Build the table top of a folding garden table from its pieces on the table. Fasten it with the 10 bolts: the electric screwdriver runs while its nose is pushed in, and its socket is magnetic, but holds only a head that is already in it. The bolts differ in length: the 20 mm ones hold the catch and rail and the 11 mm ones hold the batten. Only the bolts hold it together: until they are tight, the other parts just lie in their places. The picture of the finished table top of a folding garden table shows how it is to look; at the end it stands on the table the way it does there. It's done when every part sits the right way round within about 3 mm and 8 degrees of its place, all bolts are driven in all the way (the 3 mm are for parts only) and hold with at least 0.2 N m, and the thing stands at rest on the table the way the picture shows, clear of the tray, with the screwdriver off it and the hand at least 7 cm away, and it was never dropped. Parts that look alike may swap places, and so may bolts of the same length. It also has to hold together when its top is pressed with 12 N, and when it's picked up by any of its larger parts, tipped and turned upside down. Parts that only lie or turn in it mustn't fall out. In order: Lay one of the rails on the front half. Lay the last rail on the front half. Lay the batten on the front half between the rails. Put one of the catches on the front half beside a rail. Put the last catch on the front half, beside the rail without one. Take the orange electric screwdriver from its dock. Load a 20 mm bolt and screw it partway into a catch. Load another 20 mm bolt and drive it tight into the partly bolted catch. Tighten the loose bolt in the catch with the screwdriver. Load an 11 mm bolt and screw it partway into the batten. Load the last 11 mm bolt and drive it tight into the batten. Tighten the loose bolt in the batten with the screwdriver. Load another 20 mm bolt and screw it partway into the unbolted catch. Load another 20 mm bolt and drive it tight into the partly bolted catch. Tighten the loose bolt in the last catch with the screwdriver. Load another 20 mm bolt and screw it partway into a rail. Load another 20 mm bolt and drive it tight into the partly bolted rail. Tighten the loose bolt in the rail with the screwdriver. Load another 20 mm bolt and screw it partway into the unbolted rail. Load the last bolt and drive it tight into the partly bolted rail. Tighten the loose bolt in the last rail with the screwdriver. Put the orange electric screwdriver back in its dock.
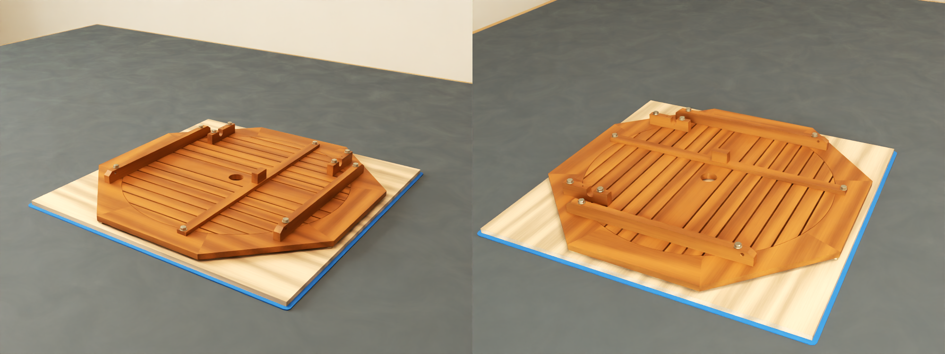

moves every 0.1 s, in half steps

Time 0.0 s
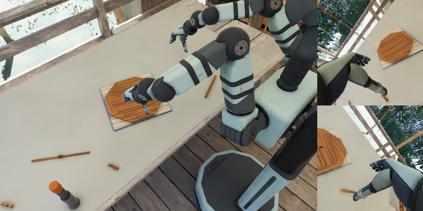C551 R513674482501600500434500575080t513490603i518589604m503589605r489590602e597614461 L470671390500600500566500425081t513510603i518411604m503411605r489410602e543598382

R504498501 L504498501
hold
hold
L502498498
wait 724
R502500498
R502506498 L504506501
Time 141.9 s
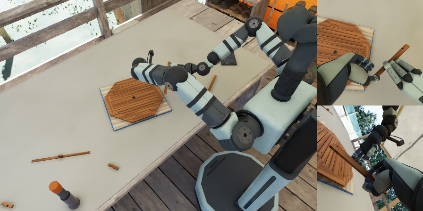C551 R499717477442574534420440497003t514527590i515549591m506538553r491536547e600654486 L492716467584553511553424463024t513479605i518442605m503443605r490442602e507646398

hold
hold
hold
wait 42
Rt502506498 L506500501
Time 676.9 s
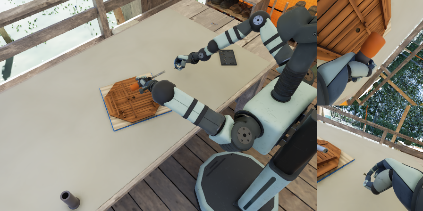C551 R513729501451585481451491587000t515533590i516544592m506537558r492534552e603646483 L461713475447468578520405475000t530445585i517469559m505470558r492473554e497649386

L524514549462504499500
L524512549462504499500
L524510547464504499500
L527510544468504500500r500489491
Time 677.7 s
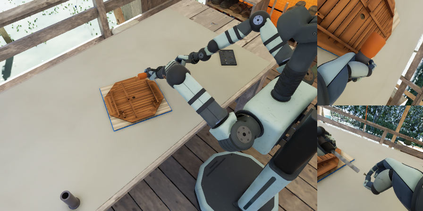C551 R513729501451585481451492587000t515533590i516544592m506537558r492534552e603646483 L471719493451501587520403512000t530445585i516469559m504470558r492473553e509650404

hold
Li502493488m500491487
L500498498
Lm501491487
hold
L502496498
hold
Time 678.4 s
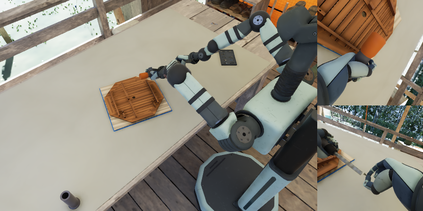C551 R512729501451585481451492587000t515533590i516544592m506537558r492534552e603646483 L473720494451501587520403512000t530445585i517469559m505470558r493473553e510650405

Lr499489491
hold
hold
hold
hold
Lt499496498
hold
Li501493488
R502498498
Lt498496498
hold
Lm499491487
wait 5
Lm500491487
hold
Lm501491488
Lt499495497
hold
hold
hold
Lr498489491
hold
hold
hold
hold
Lr500489492
hold
hold
Li501493487m500491487r499489491
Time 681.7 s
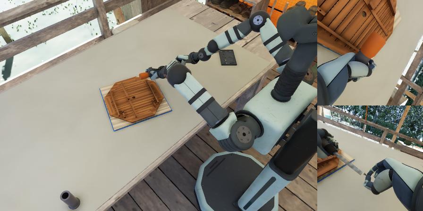C551 R513729501451585481451491587000t515533590i516544592m506537558r492534552e603646483 L473720494451501587520403512000t530445586i517469559m505470558r492473554e510650405

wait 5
Lt498496497
hold
Lm499491487
hold
hold
hold
hold
Lt499496498m501491487
R501500496504502502500 Li502493488
R501500494505502505500 Lr499490491
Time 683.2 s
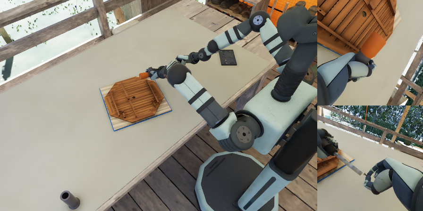C551 R512729501451585482452490587000t515533590i516544592m506537558r492534552e603646483 L473720494451501587520403512000t529445586i516469559m505470558r492473554e510650405

R501500492505502507500
R501500494505502505500 Lt499496497
R501500496504502502500
hold
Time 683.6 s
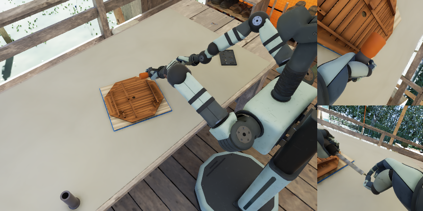C551 R512730500448584486454486587000t515533590i516544592m506537558r492534552e602647483 L473720494451501587520403512000t530445585i517469559m505470558r492473553e510650405

Lm500491488
R500498498
Lr500489491
R501498496
R499498496
hold
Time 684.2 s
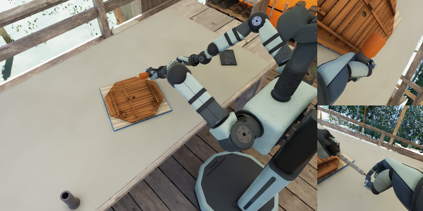C551 R512730500448584486454486587000t515533590i516544592m506537558r492534552e602647483 L473720494451501587520403512000t530445585i517469559m505470558r493473553e510650405

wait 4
Lt499497498
hold
hold
Lr499490491
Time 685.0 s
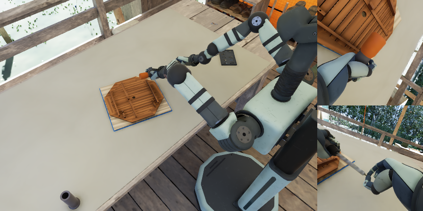C551 R512730500448584486454486587000t515533590i516544592m506537558r492534552e602647483 L473720494451501587520403512000t530445585i517469559m505470558r493473553e510650405

hold
hold
R502496498
hold
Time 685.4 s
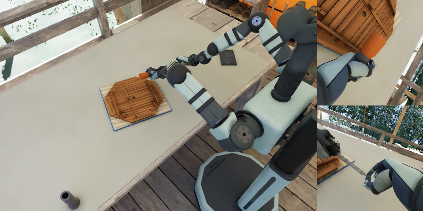C551 R512729500448584486454486587000t515533590i516544592m506537558r492534552e602647483 L473720494451501587520403512000t530445585i517469558m505470558r492473553e510650405

Li501492488
hold
hold
hold
Lt498496498
hold
hold
hold
hold
Lt499496498r499489491
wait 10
Lt499495497
hold
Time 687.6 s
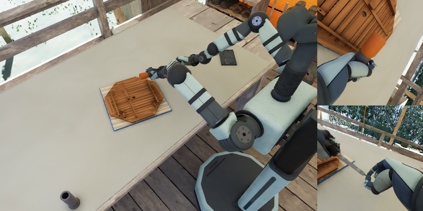C551 R512729500448584486454486587000t515533590i516544592m506537558r492534552e602647483 L473720494451501587520403512000t530445586i516469559m505470558r492473553e510650405

hold
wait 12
Li502493488r499489492
hold
hold
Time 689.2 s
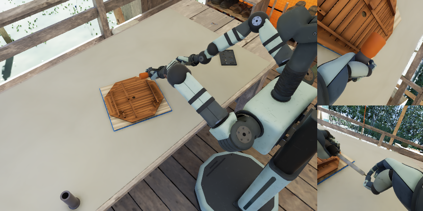C551 R512729500448584486454486587000t515533590i516544592m506537558r492534552e602647483 L473720494451501587520403512000t530445586i517469559m505470558r492473554e510650405

hold
Lt498496497
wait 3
R501498496
hold
R500498498 Lr499490491
